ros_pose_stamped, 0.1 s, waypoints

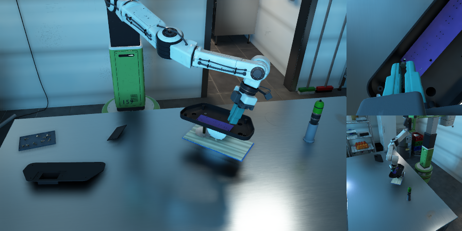R 778 403 168, 5 -34 -94, -99 -16 0, 8. Base. Camera 1738 37 844, -83 11 -55, 13 99 0
pose: {position: {x: 0.7783, y: 0.4025, z: 0.1680}, orientation: {x: 0.751, y: -0.637, z: 0.130, w: 0.113}}
gripper: {position: 0.0083}
base: {forward: 0.0000, left: 0.0000, turn_left: 0.000}

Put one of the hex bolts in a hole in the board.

pose: {position: {x: 0.7793, y: 0.4002, z: 0.1531}, orientation: {x: 0.750, y: -0.640, z: 0.129, w: 0.109}}
gripper: {position: 0.0055}
base: {forward: -0.0001, left: -0.0002, turn_left: 0.000}
